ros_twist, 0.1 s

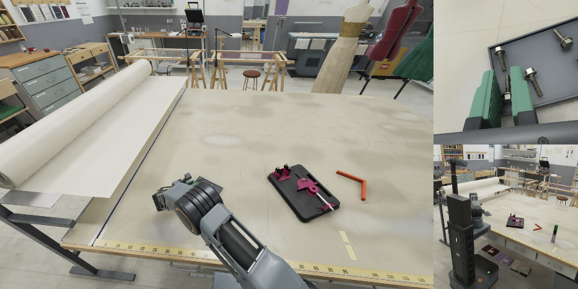R 545 342 788, 77 -47 -44, -55 -83 -8, 13. Base. Camera 25 174 1502, 76 7 -64, 9 -100 0

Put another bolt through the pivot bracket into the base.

twist: {linear: {x: 0.000, y: 0.003, z: 0.060}, angular: {x: 0.00, y: 0.00, z: 0.00}}
gripper: {position: 0.007}
cmd_vel: {linear: {x: 0.000, y: 0.000}, angular: {z: 0.00}}
